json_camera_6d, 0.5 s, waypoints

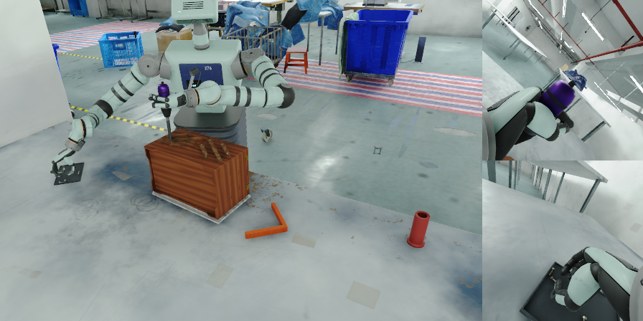R -688 65 1437, 13 98 17, -96 17 -22, 4, tips 14 27 91, 15 51 91, 6 37 62. L -290 -197 1168, -99 -8 9, 12 -52 85, 0, tips 11 -37 96, 17 -26 97, 5 -37 68. Base. Camera 750, -4 -87 -49
{"right": {"position": [-0.688, 0.065, 1.437], "rotation": [0.248, 0.134, -0.959, -0.960, 0.168, -0.225], "gripper": 0.004, "thumb": [0.014, 0.027, 0.091], "index": [0.015, 0.051, 0.091], "middle": [0.006, 0.037, 0.062]}, "left": {"position": [-0.290, -0.197, 1.168], "rotation": [0.021, -0.852, -0.524, 0.119, -0.518, 0.847], "gripper": 0.000, "thumb": [0.011, -0.037, 0.096], "index": [0.017, -0.026, 0.097], "middle": [0.005, -0.037, 0.068]}, "base": [0.000, 0.000, 0.000]}

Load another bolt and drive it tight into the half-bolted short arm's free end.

{"right": {"position": [-0.685, 0.085, 1.441], "rotation": [0.218, 0.142, -0.966, -0.968, 0.154, -0.196], "gripper": 0.004, "thumb": [0.014, 0.027, 0.091], "index": [0.015, 0.051, 0.091], "middle": [0.006, 0.036, 0.062]}, "left": {"position": [-0.289, -0.198, 1.168], "rotation": [0.017, -0.852, -0.523, 0.119, -0.518, 0.847], "gripper": 0.000, "thumb": [0.025, -0.053, 0.089], "index": [0.020, -0.010, 0.084], "middle": [0.005, -0.036, 0.062]}, "base": [0.000, 0.000, 0.000]}
